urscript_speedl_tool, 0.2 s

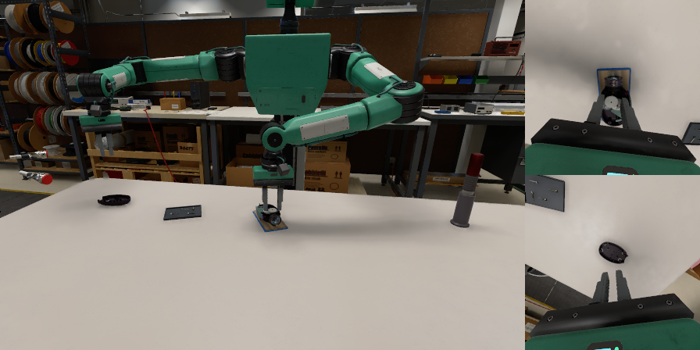R -511 228 888, 0 100 0, -82 0 -58, 14. L 30 358 752, 0 100 1, -100 0 -9, 30. Base. Camera 1170, 0 33 95, 100 0 0

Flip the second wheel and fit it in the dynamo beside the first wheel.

speedl(in_tool([0.000, 0.000, 0.000, 0.00, 0.00, 0.00]), a=5) # right
rq_move(223) # right
speedl(in_tool([-0.005, 0.000, 0.001, -0.02, 0.04, -1.64]), a=5) # left
rq_move(236) # left
set_base([0.000, 0.000, 0.00])
